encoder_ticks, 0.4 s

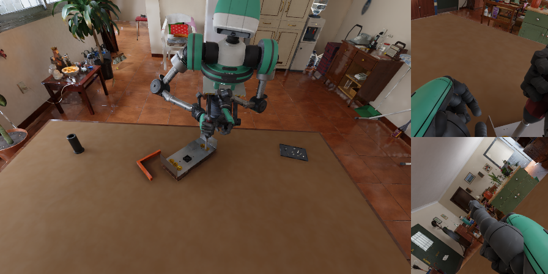R joints 10 44 -35 125 120 24 1, 496 -62 974, 48 87 8, 87 -49 10, 0, tips 67 94 80, 22 38 71, 5 33 60, -11 31 59, -28 40 70. L joints 13 5 -55 123 142 88 -72, 428 -57 875, 50 -50 -71, -70 -71 1, 2, tips 18 -35 107, 18 -59 108, 7 -43 74, -10 -40 66, -21 -40 59. Torso joints 229. Base. Camera 1157 -175 1515, -74 5 -68, 1 100 7
2158,2551,1644,3467,3417,2323,2057,0,67,94,80,22,38,71,5,33,60,-11,31,59,-28,40,70,2200,2109,1424,3449,3666,3044,1224,2,18,-35,107,18,-59,108,7,-43,74,-10,-40,66,-21,-40,59,229,0,0,2048

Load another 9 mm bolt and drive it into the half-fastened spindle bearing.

2149,2535,1648,3452,3387,2311,2075,0,64,95,80,22,39,68,5,35,57,-12,33,57,-28,41,68,2201,2108,1425,3448,3667,3044,1224,2,18,-35,106,18,-59,108,7,-43,74,-10,-40,66,-21,-40,59,229,0,0,2048
